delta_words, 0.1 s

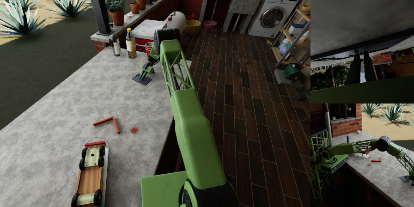R -129 730 921, -51 57 -64, 78 0 -63, 11. Base. Head -8 48. Camera 740, 0 74 67, 100 0 0

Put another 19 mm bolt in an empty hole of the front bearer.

R down 1 tipaway 0 close 11 B500500500 E501500
